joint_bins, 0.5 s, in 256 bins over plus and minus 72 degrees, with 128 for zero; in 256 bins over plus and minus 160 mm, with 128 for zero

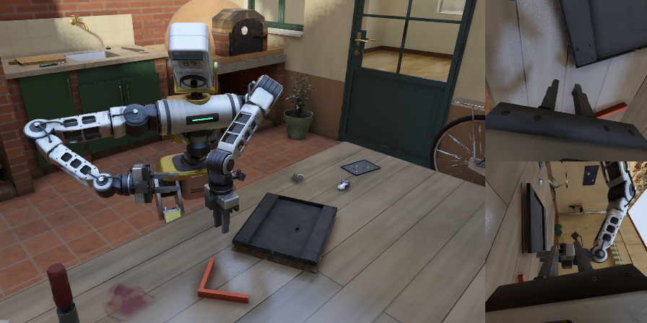R joints 52 90 -79 130 12 37 -45, 331 -151 188, 26 97 1, -17 4 98, 30. L joints 120 -11 -137 72 -37 59 160, 465 -48 92, -1 0 -100, 96 27 -1, 28. Torso joints 308. Base. Camera 1363 -328 748, -84 32 -43, 35 94 1

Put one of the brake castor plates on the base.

132 113 130 122 116 126 141 70 132 137 123 139 128 123 133 66 128 117 129 117
